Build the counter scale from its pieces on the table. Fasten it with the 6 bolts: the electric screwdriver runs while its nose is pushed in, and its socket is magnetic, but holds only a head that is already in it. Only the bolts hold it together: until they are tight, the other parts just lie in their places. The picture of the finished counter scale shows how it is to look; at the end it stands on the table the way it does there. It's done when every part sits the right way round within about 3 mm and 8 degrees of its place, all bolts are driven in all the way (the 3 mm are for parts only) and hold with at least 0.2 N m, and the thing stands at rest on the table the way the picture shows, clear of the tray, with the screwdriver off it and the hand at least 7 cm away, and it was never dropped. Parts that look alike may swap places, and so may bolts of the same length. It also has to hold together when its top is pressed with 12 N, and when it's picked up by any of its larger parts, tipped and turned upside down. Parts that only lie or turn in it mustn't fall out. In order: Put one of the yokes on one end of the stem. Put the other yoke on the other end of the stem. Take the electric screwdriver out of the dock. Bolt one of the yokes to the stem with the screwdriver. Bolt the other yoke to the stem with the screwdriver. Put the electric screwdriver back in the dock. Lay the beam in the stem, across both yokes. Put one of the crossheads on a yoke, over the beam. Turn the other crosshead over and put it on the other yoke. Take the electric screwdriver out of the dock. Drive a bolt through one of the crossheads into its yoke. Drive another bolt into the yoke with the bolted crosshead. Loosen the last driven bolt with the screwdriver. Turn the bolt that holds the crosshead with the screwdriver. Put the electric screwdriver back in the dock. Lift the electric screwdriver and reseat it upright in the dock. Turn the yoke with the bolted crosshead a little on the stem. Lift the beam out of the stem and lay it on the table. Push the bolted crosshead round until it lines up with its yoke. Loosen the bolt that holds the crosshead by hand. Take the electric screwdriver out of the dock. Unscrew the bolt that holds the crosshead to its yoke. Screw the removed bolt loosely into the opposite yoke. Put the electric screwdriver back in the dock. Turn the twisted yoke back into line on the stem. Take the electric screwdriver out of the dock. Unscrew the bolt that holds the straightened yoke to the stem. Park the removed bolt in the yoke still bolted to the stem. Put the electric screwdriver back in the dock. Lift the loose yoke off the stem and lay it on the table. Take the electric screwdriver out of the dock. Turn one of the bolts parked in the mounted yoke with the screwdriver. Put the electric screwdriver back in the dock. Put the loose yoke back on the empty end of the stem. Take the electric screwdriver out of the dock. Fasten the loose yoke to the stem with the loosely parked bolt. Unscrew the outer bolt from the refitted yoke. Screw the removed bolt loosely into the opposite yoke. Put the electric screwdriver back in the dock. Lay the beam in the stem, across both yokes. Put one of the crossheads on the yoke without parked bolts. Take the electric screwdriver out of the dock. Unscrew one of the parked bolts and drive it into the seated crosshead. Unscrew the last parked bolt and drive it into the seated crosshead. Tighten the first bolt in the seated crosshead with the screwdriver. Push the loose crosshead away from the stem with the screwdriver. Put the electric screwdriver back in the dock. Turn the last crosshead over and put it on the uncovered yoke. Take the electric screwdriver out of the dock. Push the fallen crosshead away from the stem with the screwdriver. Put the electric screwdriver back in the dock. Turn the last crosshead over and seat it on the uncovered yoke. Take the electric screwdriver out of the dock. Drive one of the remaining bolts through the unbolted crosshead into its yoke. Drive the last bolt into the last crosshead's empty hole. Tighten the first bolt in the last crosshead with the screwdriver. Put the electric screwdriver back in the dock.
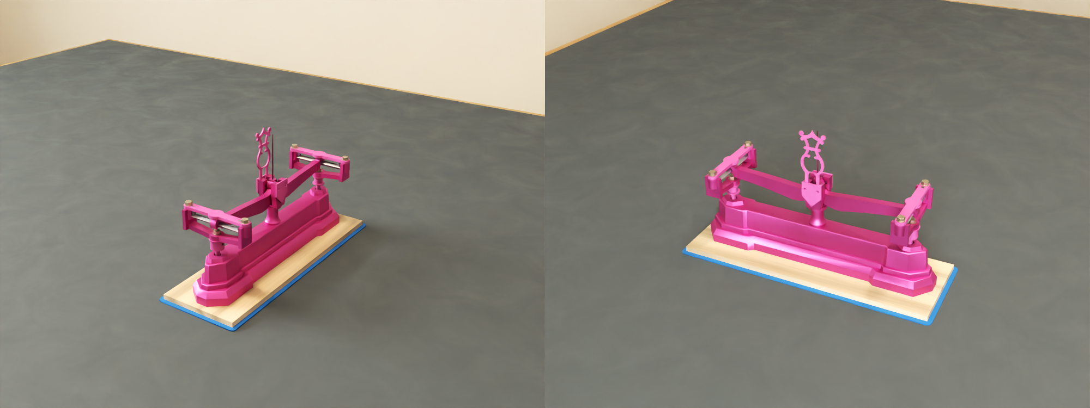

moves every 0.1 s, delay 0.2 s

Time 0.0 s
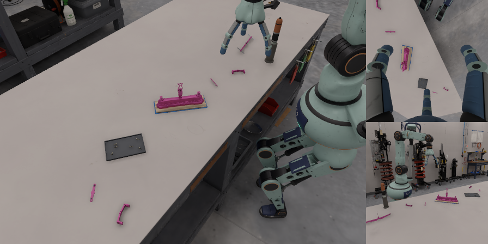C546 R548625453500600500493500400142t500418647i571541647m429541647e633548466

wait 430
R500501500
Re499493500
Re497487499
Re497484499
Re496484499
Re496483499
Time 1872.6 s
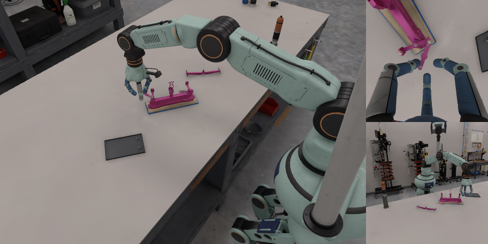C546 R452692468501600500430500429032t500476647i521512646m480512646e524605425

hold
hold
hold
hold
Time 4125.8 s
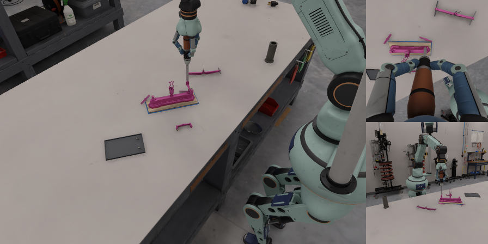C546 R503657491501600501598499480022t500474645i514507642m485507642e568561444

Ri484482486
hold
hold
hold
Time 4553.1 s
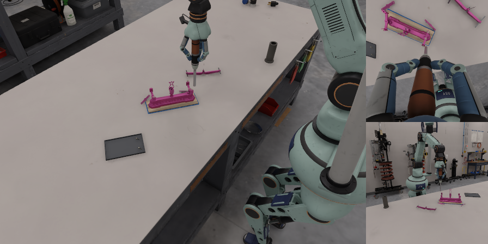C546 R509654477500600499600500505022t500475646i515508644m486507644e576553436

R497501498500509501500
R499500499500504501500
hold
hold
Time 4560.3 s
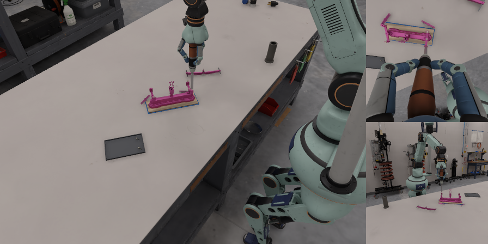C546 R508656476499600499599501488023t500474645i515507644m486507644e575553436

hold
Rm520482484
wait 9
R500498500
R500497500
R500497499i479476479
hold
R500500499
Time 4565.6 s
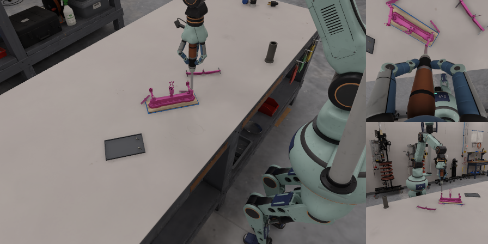C546 R508656476500600499594500535023t500474645i515507644m485506644e574554437

R499501502500456500500
R499501502500456500500
R498500502500456500500
R497500502500456500500
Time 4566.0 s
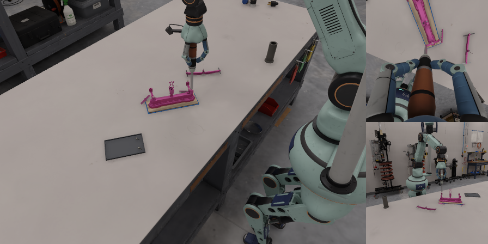C546 R507656477501600499544501590023t500474645i515507644m486506644e573555437

R497501501501456500500
R498501500501456500500
R498500500500455500500
R497500500500455500500
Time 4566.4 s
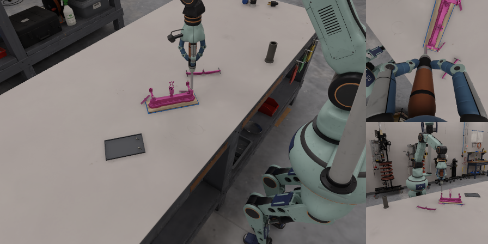C546 R506656478501600500478500597023t500474645i515507644m486506644e572555437

R497500499500456500500
R498500498500456500500
R498500498500456500500
R498500497500456500500
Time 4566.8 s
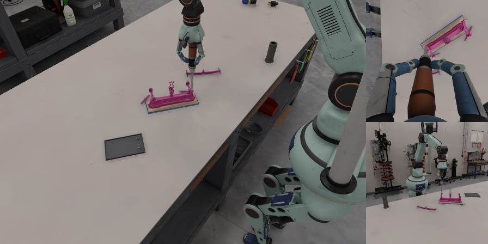C546 R505656478501600500421501562023t500474645i515507644m485506644e572556437

R499500497500455500500
R499500497500456500500
R499500498500456500500
R500500498500455500500i479476480
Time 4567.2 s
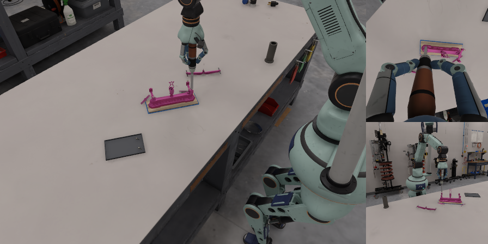C546 R504656476501600501400501499023t500474645i515507644m485506644e572555437

R501500498500456500500
R501500497500456500500
R502500497500455500500
R502500498500456500500
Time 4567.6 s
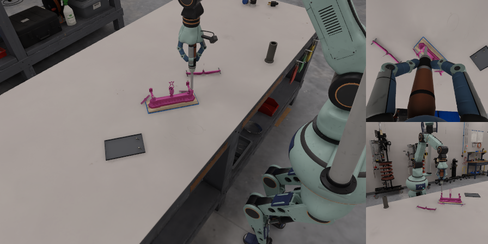C546 R504656475500600501423500436023t500474645i515507644m486506644e572555436

R502500498500456500500
R503500499500456500500
R503500499500456500500
R502500499500463500500
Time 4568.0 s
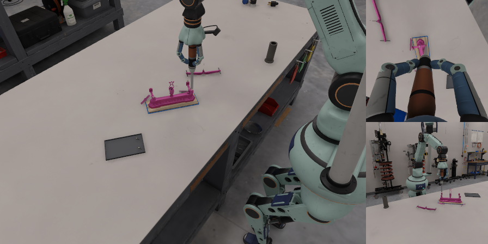C546 R505656475499600500472500404023t500474645i515507644m486506644e573554436

R502500500500473500500
R501500500500485500500m518482485
hold
hold
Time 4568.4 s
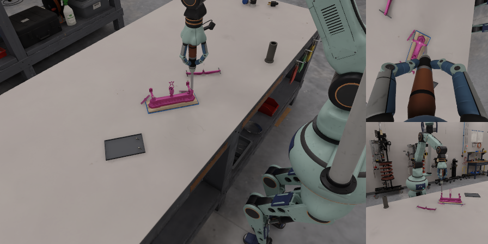C546 R506656474499600500521500402023t500474645i515507644m486506644e574553436

R500500500500500500500i478477479
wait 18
Rm518483485
hold
hold
hold
hold
hold
hold
hold
hold
hold
hold
hold
R500498500
R500496500
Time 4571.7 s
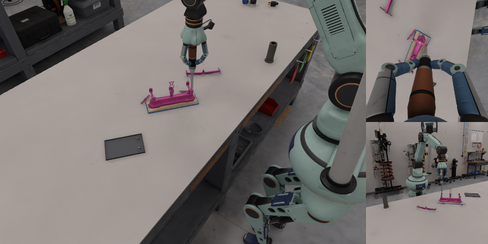C546 R506656474499600500523500403023t500474645i515507644m486506644e574553436

R500492500
R500490500500502500500
R499490500500506500500
R499491500500513500500
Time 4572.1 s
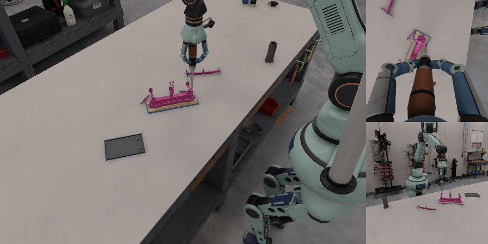C546 R506653474499600500522500402023t500474645i515507644m485506644e575553435

R499493501500519500500
R499495501500525500500
R499498501499530501500
R499500501499532501500
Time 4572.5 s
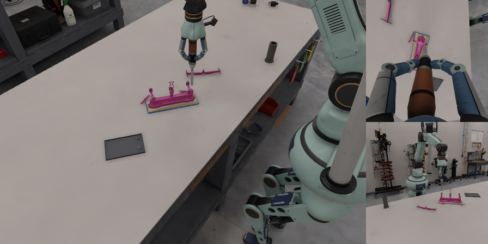C546 R506651475499600500494500400023t500474645i515507644m485506644e575552435

R499500501500533500500
R499500501500533500500
R499500501499533501500
R499500501499532501500
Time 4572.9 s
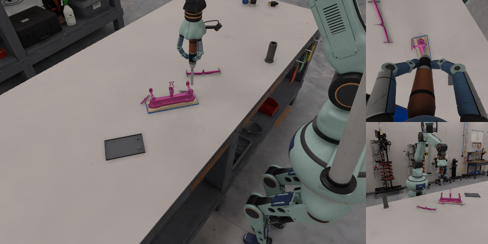C546 R505651475499600500453500412023t500474645i515507644m485506644e575553435

R499500501500533500500
R500500501500533500500
R500500502499533500500
R500500502499532500500
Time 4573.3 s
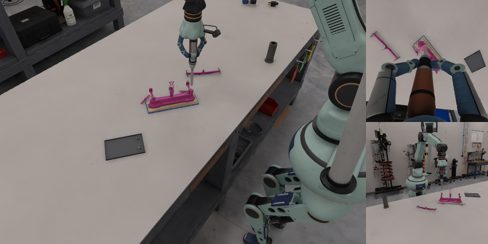C546 R505651476498600501413499451023t500474645i515507644m485506644e575553435

R500501502500532500500
R501501501500533501500
R501501501499533501500
R502500502499533500500
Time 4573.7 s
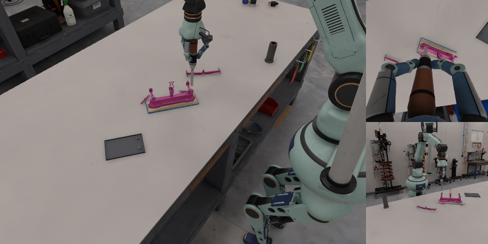C546 R505652476498600501400498500023t500474645i515507644m485506644e575553436

R501500502499533500500
R501500501500532500500
R502500500500532500500i477477479
R502500500499533500500m518483486
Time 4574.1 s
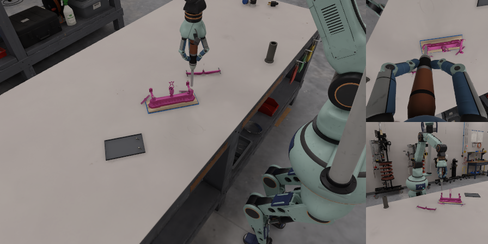C546 R505652477498600501409498542023t500474645i515507644m485506644e575553436

R502500501499533500500
R502500501499533500500
R502500500500533500500
R502500500500533500500
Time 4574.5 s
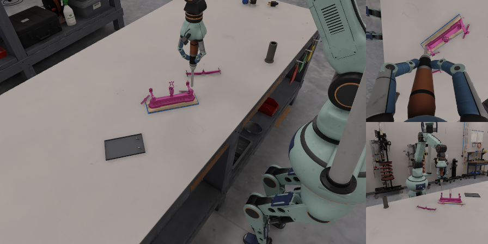C546 R506653477499600500446499584023t500474645i515507644m485506644e575553436

R502500500499532500500
R502500500499533500500
R502500499499533500500
R502500499500533500500
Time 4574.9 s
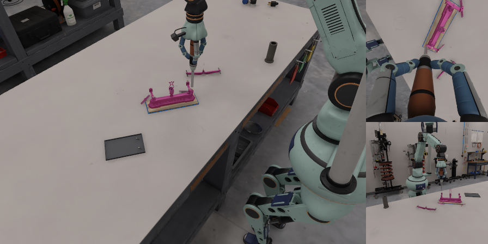C546 R507653477499600500488500599023t500474645i515507644m485506644e575553436

R502500499500533500500
R501500499499532500500
R501500499499532500500
R501501499500533500500
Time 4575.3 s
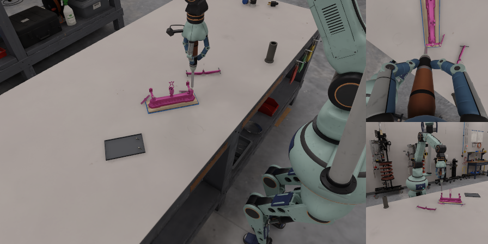C546 R508654477500600500537500593023t500474645i515507644m485506644e575553436

R500500498500533500500
R500500498499532500500
R501500498499532500500
R501501499500533499500
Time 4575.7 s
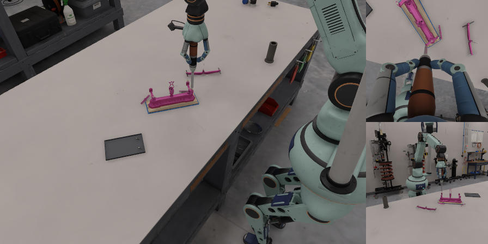C546 R508654476500600499581500558023t500474645i515507644m485506644e575553436

R500500498500533499500
R499501498500531500500
R500500499500527500500
R500500499500521500500
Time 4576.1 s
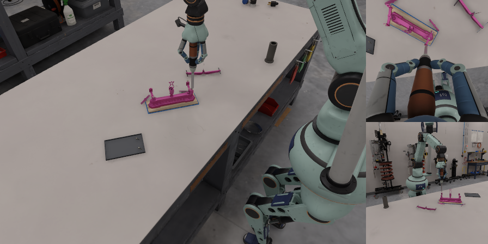C546 R508655476501600499598500518023t500474645i515507644m485506644e575553436

R500500499500514500500
R500500499500508500500
hold
R500499500
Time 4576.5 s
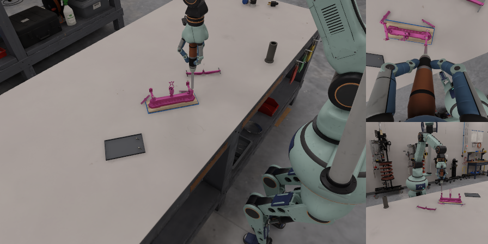C546 R508655475501600499599499489023t500474645i515507644m485506644e575553436

Ri477476479
Rm519484486
hold
hold
hold
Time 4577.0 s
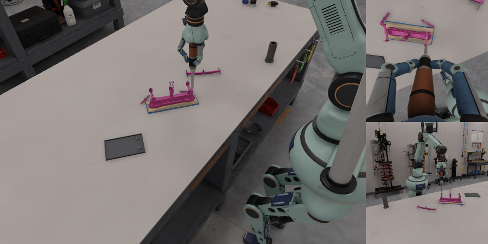C546 R508655475501600499599499489023t500474645i515507644m485506644e575553436

hold
hold
hold
hold
hold
hold
hold
hold
hold
Ri477476478
hold
hold
hold
hold
hold
hold
hold
hold
hold
hold
hold
hold
Ri476477478
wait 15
R499499501
R498499501
R498500501
R499501501
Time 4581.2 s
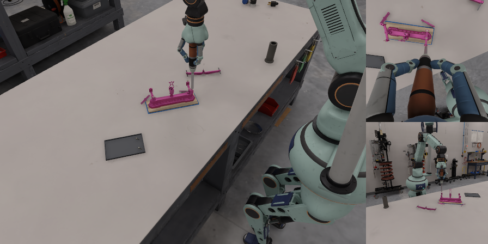C546 R508655476501600499599499489023t500474645i515507644m485506644e574554436

R500502501
R500502500
R500499500t501531482
Rt501531482
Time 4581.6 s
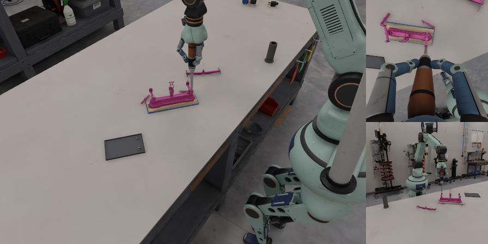C546 R507656476500600499599499489023t500475645i515507644m485506644e574554436

hold
Rt501531482
Rt501531482m519485486
Rt501531482
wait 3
Rt501531481
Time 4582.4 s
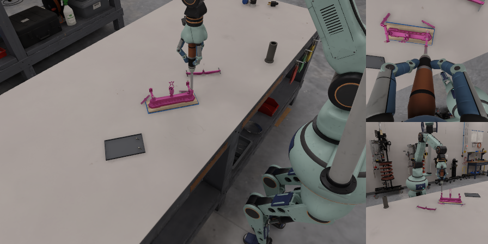C546 R507656476500600499599499489023t500475645i515507644m485506644e574554436

Rt501531481
hold
Rt501531482
Rt501531482
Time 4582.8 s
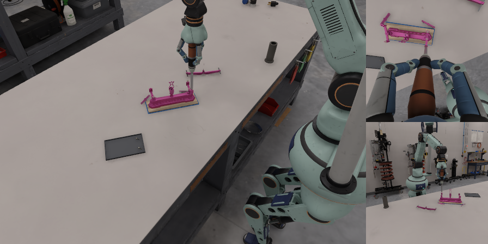C546 R507656476500600499599499489023t500475645i515507644m485506644e574554436

Rt501531482
Rt501531482
Rt501531482
Rt501531482
Rt501531482
Rt501531482
Rt501531482
Rt501531482
Rt501531482
Rt501531482
Rt501531482
Rt501531482
Rt501531482
R501498500t501531482
R501497500t501531482
R500497499m519485485
R500499499i475477477
R500501500
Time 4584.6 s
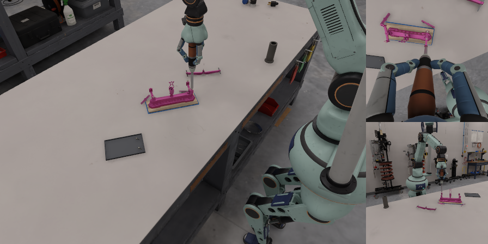C546 R507655476500600499599499489023t500475645i515507644m485506644e574554436

R500502500t501531482
R500502500t501531482
R500502500t501531482
R500499500t501531482
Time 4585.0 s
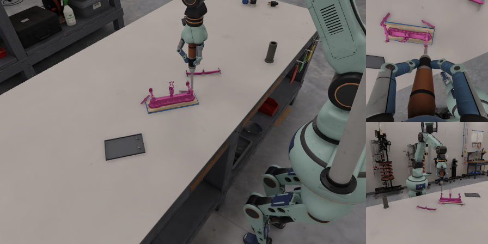C546 R507656476500600499599499489023t500475645i515507644m485506644e574554436

Rt501531482
Rt501531482
Rt501531482
Rt501531482
Rt501531482
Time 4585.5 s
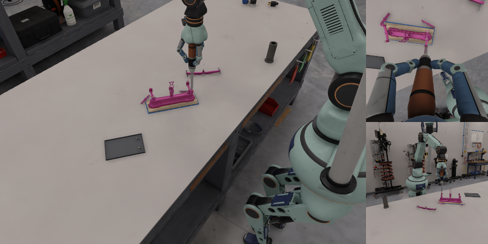C546 R507656476500600499599499489023t500475645i515507644m486506644e574554436

Rt501531482
Rt501531482
Rt501531482
Rt501531482
Rt501531482
Rt501531482
Rt501531482
Rt501531482m519485486
Rt501531482
Rt501531482
Rt501531482
Rt501531482
Rt501531482
Rt501531482
Rt501531482
Rt501531482
Rt501531482
Rt501531482
Rt501531482
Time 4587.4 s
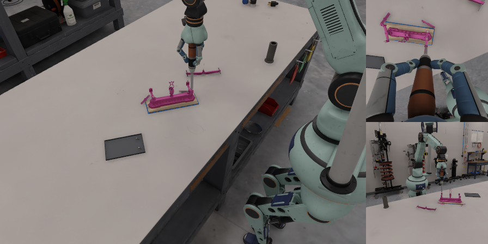C546 R507656476501600499599499489023t500475645i515507644m486506644e574554436

Rt501531482
R500499500500496500500t501531482
R500500500500489500500t501531482
R500500501500478500500t501531482
R500500502500465500500t501531482
R500500502500459500500t501531482
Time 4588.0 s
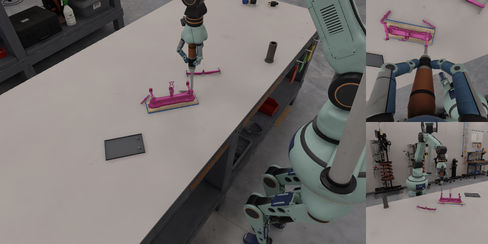C546 R507656476501600499600499501023t500475645i515507644m486506644e574554437

R500500501500457500500t501531482
R499499501500456500500t501531482
R499499502500455500500t501531482
R498499502500455500500t501531482
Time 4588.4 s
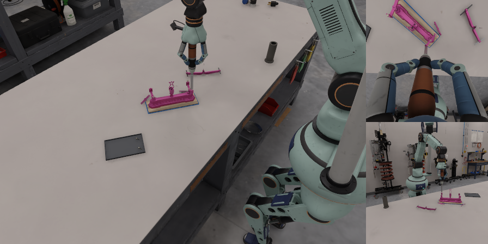C546 R507656477501600500580499559023t500475645i515507644m485506644e573554437

R498499502500456500500t501531482
R498499501500456500500t501531482
R498498500500456500500t501531482
R498498500500456500500t501531482
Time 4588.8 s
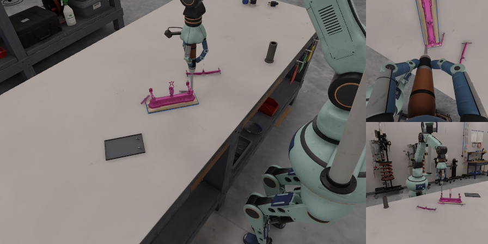C546 R507656477501600500533499594023t500475645i515507644m485506644e573555437

R498499500500456500500t501531482
R499499500500456500500t501531482
R499498499500456500500t501531482
R498498499500456500500t501531482i474477477
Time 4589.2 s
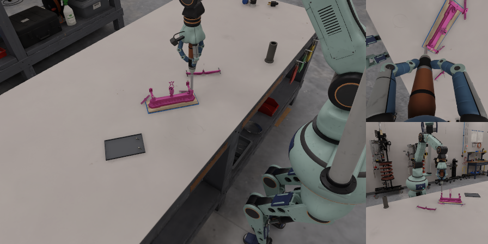C546 R506656478501600501459500591023t500475645i515507644m485506644e572555437

R498499498500456500500t501531482
R499499498500455500500t501531482
R500498498500455500500t501531482
R500498498500456500500t501531482
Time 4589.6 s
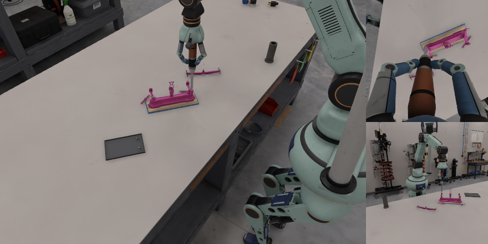C546 R505656477500600501415500552023t500475645i515507644m485506644e572555437

R500499498500456500500t501531482
R500500498500456500500t501531482
R500500498500456500500t501531482
R500499498500456499500t501531482
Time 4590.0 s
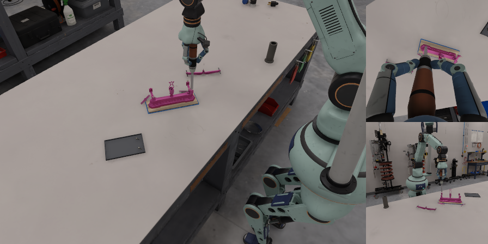C546 R505656476499600501402499479023t500475645i515507644m485506644e573554436

R500500498500456499500t501531482
R501500498500455500500t501531482
R502500499500456500500t501531482
R502500499500456500500t501531482
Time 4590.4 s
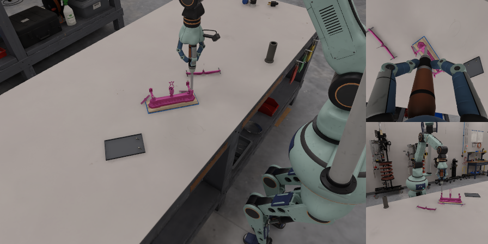C546 R505656475499600500438500422023t500475645i515507644m485506644e573554436

R502500499500456500500t501531482
R502499499500461500500t501531482
R502499500500470500500t501531482
R501499500500481500500t501531482
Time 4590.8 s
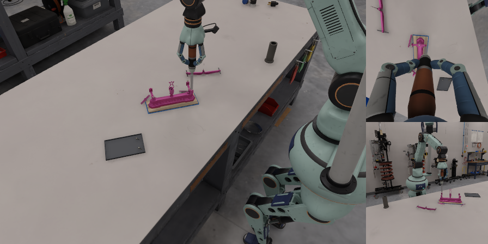C546 R506656475499600499492499400023t500475645i515507644m485506644e573554436

R500499500500492500500t501531482
Rt501531482i474477476
Rt501531482
Rt501531482
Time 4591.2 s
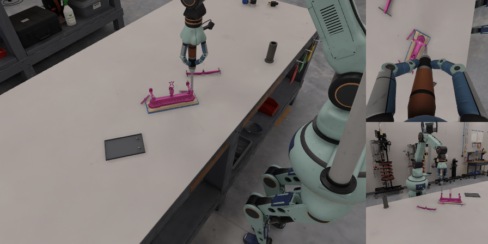C546 R506656475499600499523499403023t500475645i515507644m485506644e573554436

Rt501531482
Rt501531482
R500499500500499500500t501531482
Rt501531482
Rt501531482
Rt501531482
Rt501531482
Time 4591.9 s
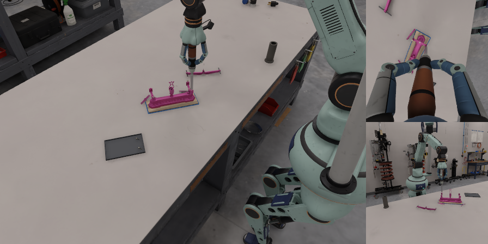C546 R506656475500600499523499403023t500475645i515507644m485506644e573554436

Rt501531482m520485486
Rt501531482
Rt501531482
Rt501531482
Rt501531482
Rt501531482
Rt501531482
Rt501531482
Rt501531482m520485485
Rt501531482
Rt501531482
Rt501531482
Rt501531482
Rt501531482
Rt501531482
Rt501531482
Rt501531482
Rt501531482
R500498500t501531482
R500496500t501531482
R501494500t501531482
R501491500t501531482
R501488500t501531482
R500487499t501531482
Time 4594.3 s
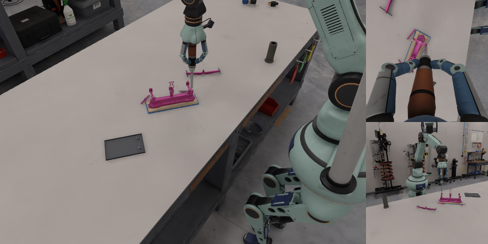C546 R506654475499600499523499403023t500475645i515507644m485506644e574553436

R500489499501500500500t501531482
R500491499t501531482
R501494499t501531482
R500496500t501531482
